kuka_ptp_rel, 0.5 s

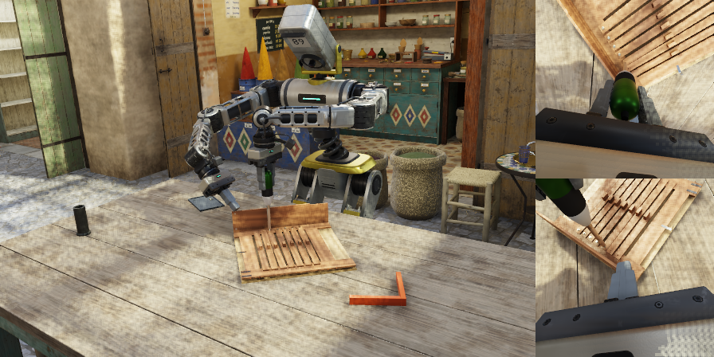R joints 77 21 -91 58 -54 56 -71, 565 -10 102, 0 72 -70, 100 0 0, 0. L joints 91 21 -88 77 90 -92 -35, 515 84 176, 0 -1 -100, 100 0 0, 36. Torso joints 376. Base. Camera 1705 1019 677, -75 -59 -30, -60 80 -6

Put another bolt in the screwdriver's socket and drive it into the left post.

R: PTP_REL {A1 -0.01, A2 -0.05, A3 0.02, A4 -0.12, A5 0.03, A6 0.06, A7 -0.05}
L: PTP_REL {A1 -0.31, A2 -0.15, A3 -0.27, A4 0.05, A5 -0.35, A6 0.16, A7 0.17}
L: GRIP(25.7)
